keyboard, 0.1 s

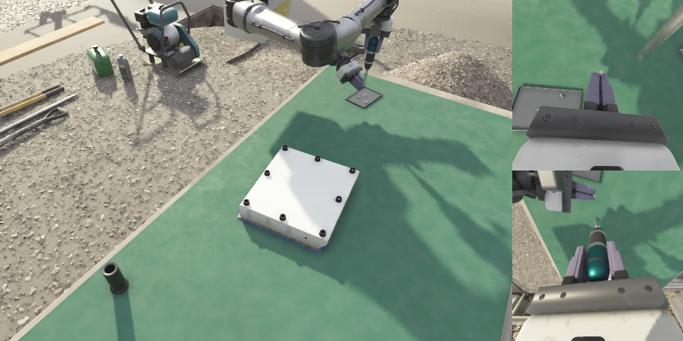R 412 571 1205, 0 100 1, 92 0 -40, 31. L 422 765 1263, 59 44 -68, -75 -1 -66, 2. Base. Camera 878, 0 70 71, 100 1 0

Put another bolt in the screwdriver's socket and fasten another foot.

R> d4 r2 w10 q4 x31 L> d1 e1 l1 x2
